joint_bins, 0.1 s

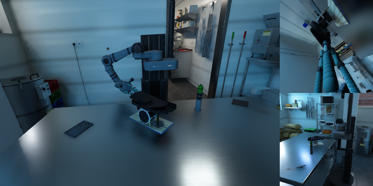R joints 71 28 100 108 27 86 -137, 330 -187 131, 85 53 0, 0 0 -100, 32. Torso joints 818. Base. Camera 1291 -183 512, -93 2 -37, 4 100 -5

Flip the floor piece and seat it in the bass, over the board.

127 128 128 129 129 128 127 64 128 128 128 128
